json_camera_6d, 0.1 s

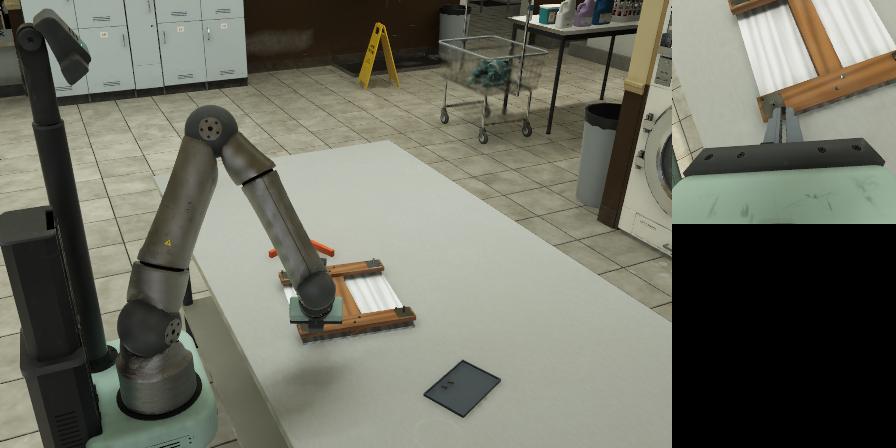R -44 225 1463, -2 44 90, 100 1 2, 6. Base. Camera 919, 0 -89 -45
{"arm": {"position": [-0.044, 0.225, 1.463], "rotation": [0.001, -0.899, 0.439, 1.000, 0.011, 0.020], "gripper": 0.006}, "base": [0.000, 0.000, 0.000]}

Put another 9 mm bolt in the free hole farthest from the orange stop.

{"arm": {"position": [-0.044, 0.228, 1.465], "rotation": [0.003, -0.899, 0.439, 1.000, 0.012, 0.019], "gripper": 0.000}, "base": [0.000, 0.000, 0.000]}
